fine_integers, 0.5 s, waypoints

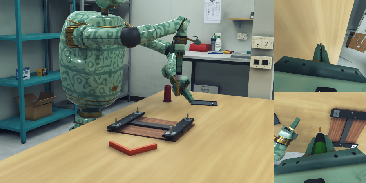R 530 -36 243, -1 0 -100, 34 -94 0, 30. L 549 106 66, 70 -32 -63, 52 -37 77, 3. Base. Camera 1164 -1779 502, -43 88 -20, 90 44 2
52955,-3648,24345,30937,5463,-92,2962,54908,10635,6627,20436,11453,6558,277,0,0,0

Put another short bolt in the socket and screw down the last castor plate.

52936,-3646,24474,30942,5468,-88,48,52656,2116,7883,21928,1783,13373,4,-1,2,0
